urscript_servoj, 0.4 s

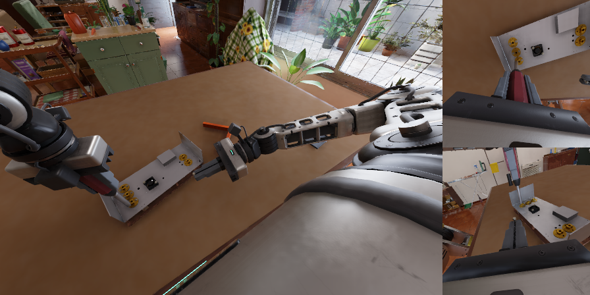R joints 37 76 -77 126 -18 25 -114, 307 -101 94, 17 96 -23, 99 -17 0, 2. L joints 83 34 -77 117 -91 101 63, 362 94 152, 0 0 -100, -33 -94 0, 28. Torso joints 339. Base. Head -33 50. Camera 104 -42 448, 54 -35 -76, -55 -84 0
servoj([0.6529, 1.3211, -1.3378, 2.1936, -0.3075, 0.4367, -1.9914]) # right
rq_move(251) # right
servoj([1.4541, 0.5913, -1.3475, 2.0455, -1.5859, 1.7584, 1.1030]) # left
rq_move(189) # left
set_torso([0.339])
set_base([0.000, 0.000, 0.0000])
set_head([-0.5775, 0.8715])

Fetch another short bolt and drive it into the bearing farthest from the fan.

servoj([0.6539, 1.3219, -1.3378, 2.1948, -0.3079, 0.4365, -1.9900]) # right
rq_move(255) # right
servoj([1.4651, 0.5919, -1.3357, 2.0461, -1.5683, 1.7664, 1.1048]) # left
rq_move(255) # left
set_base([0.000, 0.000, 0.0001])
set_head([-0.5754, 0.8702])
